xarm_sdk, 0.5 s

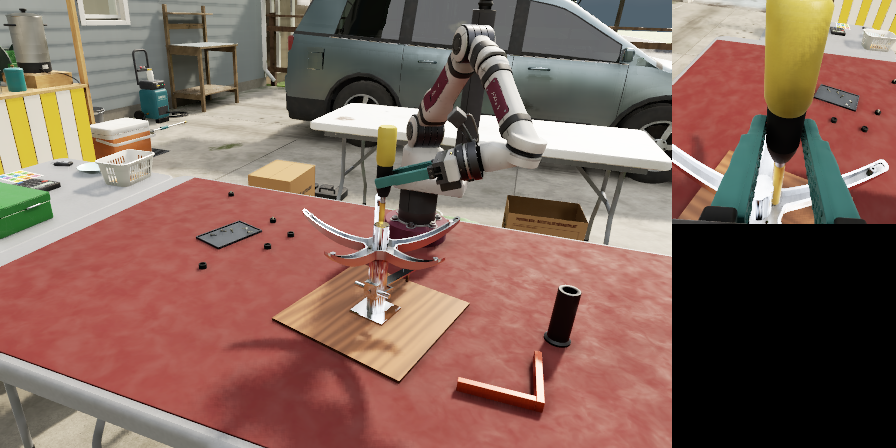R 395 5 280, 5 -94 -34, -100 -6 1, 29. Camera 1217 218 557, -86 -32 -40, -36 93 3
arm.set_servo_cartesian([395.0, 4.8, 280.1, 179.0, -70.4, -85.7])
arm.set_gripper_position(313)

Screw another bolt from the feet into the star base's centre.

arm.set_servo_cartesian([395.0, 4.7, 275.6, 179.2, -70.4, -85.9])
arm.set_gripper_position(0)
